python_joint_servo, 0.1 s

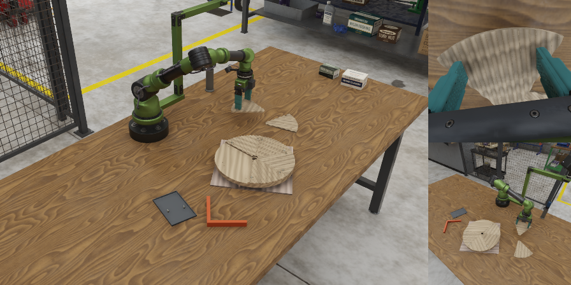R joints -8 52 74 101 -78 83 60, 231 357 90, 0 0 -100, -22 98 0, 88. Camera 1272 -1065 1079, -53 63 -57, 76 65 2
arm.servo_j([-0.138, 0.915, 1.283, 1.770, -1.365, 1.447, 1.054])
arm.gripper.move(0.088)

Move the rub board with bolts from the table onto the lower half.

arm.servo_j([0.001, 0.891, 1.308, 1.823, -1.350, 1.432, 0.948])
arm.gripper.move(0.094)
